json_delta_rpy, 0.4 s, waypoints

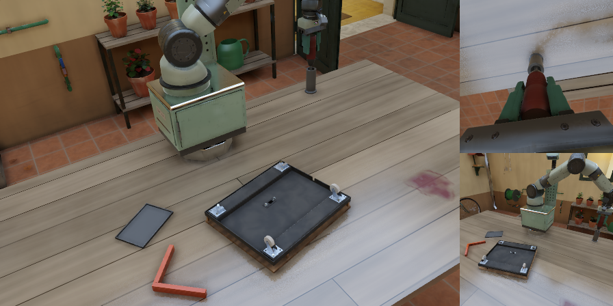R -82 522 182, 0 0 -100, 0 -100 0, 35. Camera 1191 -469 869, -73 35 -58, 48 87 -9

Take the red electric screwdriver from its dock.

{"arm": {"position": {"x": 4.5, "y": -0.3, "z": 81.9}, "rotation": {"roll": 0.1, "pitch": 0.0, "yaw": -0.5}, "grip": 0.00}}
